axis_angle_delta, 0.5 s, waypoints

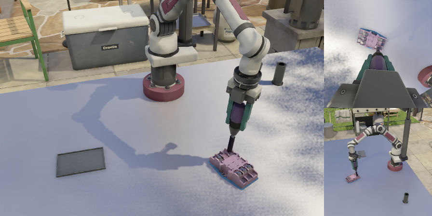R 445 91 154, -5 -4 -100, -81 -59 6, 34. Camera 1089 -298 744, -78 21 -59, 27 96 -1

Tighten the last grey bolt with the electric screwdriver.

position: -0.7 -0.4 -0.1; rotation: 0.57 -0.82 0.01 3.4; gripper: 2.4
